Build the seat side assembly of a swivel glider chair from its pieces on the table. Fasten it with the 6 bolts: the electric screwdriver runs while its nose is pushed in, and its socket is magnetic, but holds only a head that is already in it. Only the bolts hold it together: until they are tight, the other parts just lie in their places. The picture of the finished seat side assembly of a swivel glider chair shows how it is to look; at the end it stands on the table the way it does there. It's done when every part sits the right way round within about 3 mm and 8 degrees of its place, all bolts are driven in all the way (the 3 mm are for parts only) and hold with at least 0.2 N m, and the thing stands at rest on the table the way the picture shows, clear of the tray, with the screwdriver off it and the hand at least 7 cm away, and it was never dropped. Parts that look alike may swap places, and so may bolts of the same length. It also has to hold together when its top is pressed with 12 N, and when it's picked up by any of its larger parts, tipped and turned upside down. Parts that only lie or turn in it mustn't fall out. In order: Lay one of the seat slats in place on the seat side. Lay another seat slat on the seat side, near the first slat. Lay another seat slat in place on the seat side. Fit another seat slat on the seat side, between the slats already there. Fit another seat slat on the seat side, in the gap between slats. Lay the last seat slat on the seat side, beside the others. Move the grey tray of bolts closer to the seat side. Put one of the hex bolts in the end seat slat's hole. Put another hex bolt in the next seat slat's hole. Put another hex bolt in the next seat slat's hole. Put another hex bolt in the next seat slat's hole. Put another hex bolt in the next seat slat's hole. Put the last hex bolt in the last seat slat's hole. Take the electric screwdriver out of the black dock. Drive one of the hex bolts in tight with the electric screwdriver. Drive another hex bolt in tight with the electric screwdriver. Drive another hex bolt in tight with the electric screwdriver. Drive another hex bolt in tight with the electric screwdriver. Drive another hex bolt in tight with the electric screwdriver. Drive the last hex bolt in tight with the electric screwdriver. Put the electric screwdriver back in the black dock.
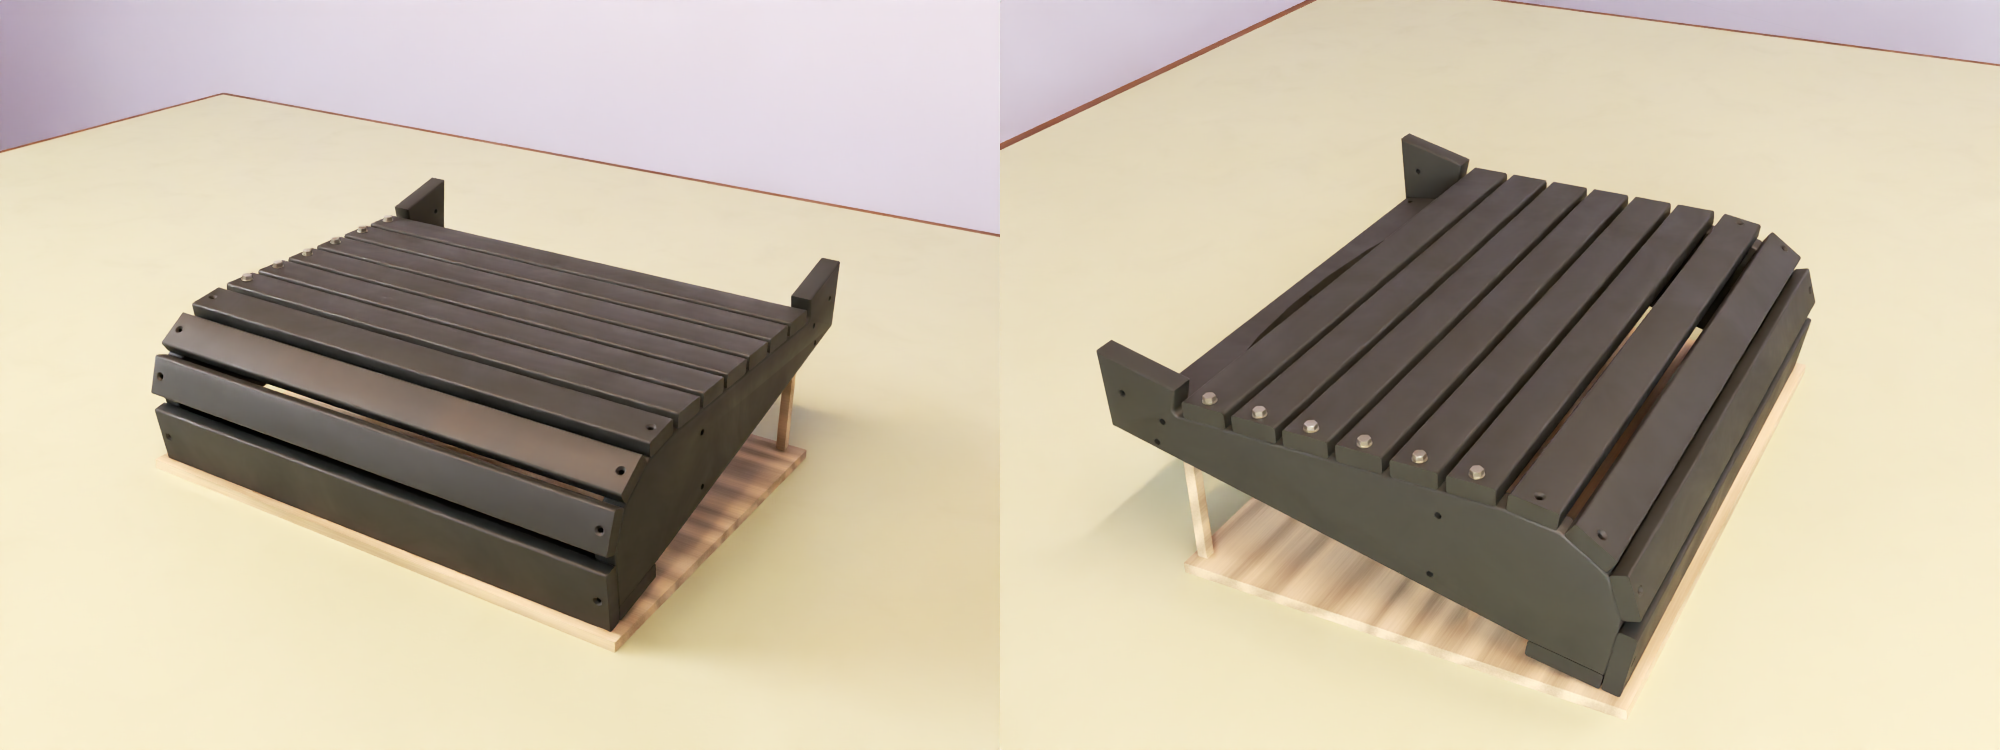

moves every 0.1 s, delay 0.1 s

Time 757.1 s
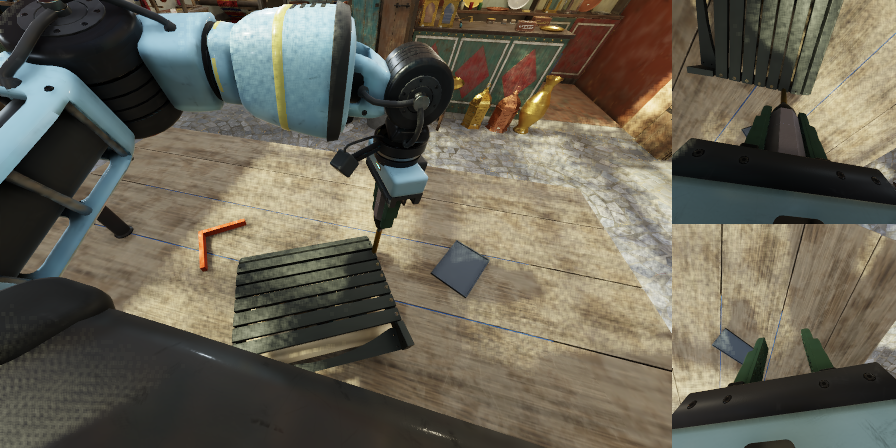C550 R629573278500600499522499403046e643547209 L524578319500600500479500598034e447518314 E515550

L498500498500487500500
L498500499500483500500
L499500501500481500500
L500500502500481500500
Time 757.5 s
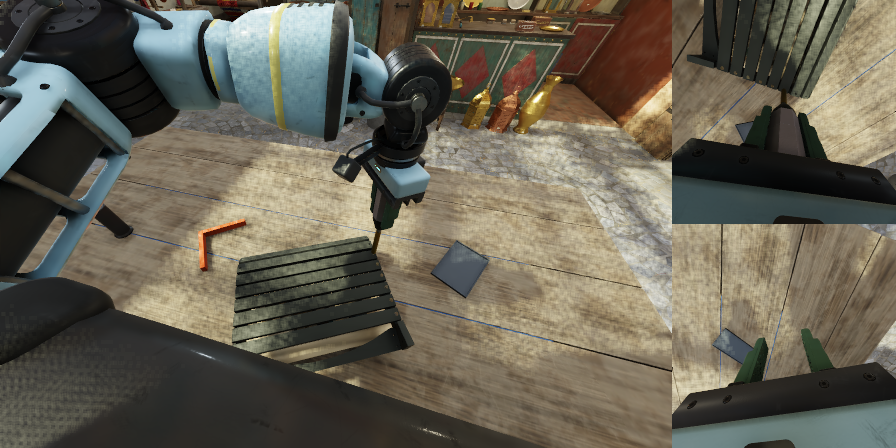C550 R629573278500600499522499403046e643547209 L523578319500600500464500593034e446517314 E515550

L501500502501481500500
L502500501501482500500
L502500501500482500500
L502500500500492500500
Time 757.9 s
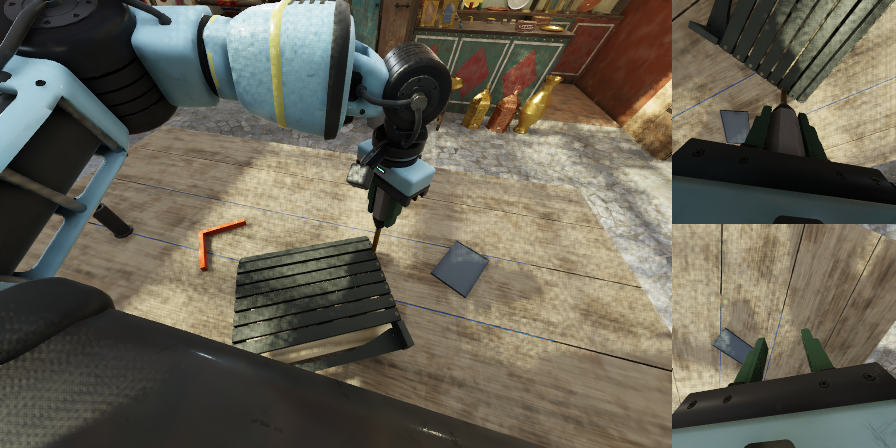C550 R629573278500600499522499403046e643547209 L523578320500600500439500579034e446516313 E515550

L502500499500507500500
L502500499500517500500
L501500498500519500500
L500500498500519500500
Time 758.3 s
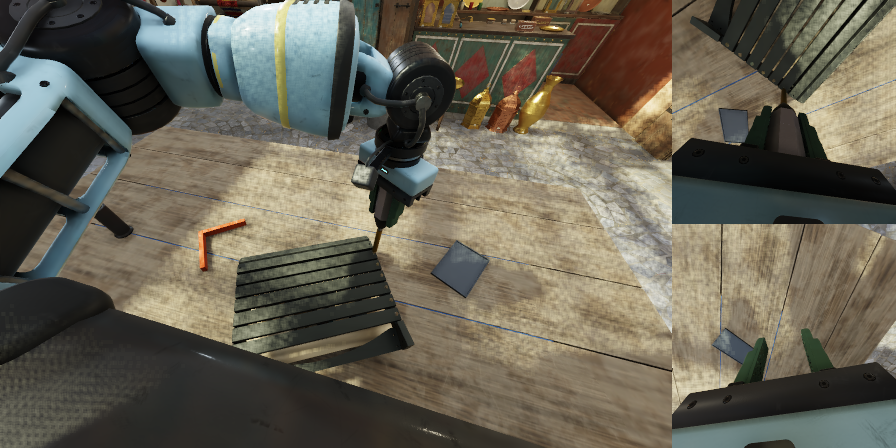C550 R629573278500600499522499403046e643547209 L524578319500600500442499582034e447517313 E515550

L499500499500519500500
L498501499500519500500e498501501
Re500500500 L498501499499518500500
L499501500499513500500e499501500
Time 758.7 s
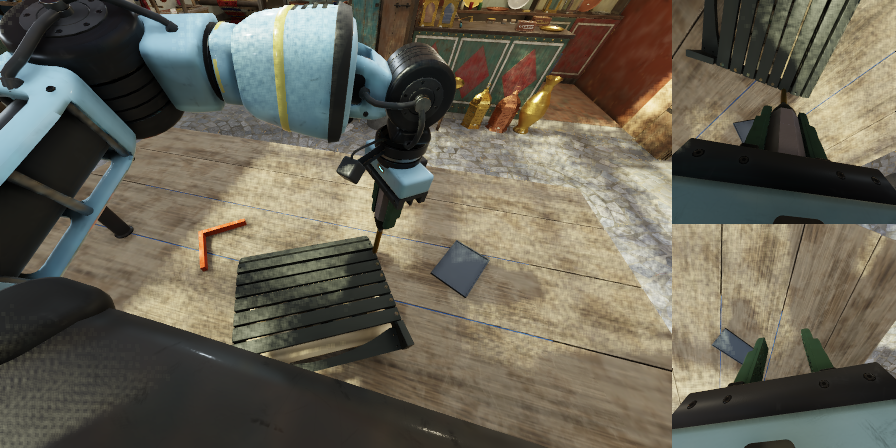C551 R629574279500600499522499403046e643547209 L524579319500600501467499594034e447519314 E515550

L500502501
hold
L500502501501500499500
hold
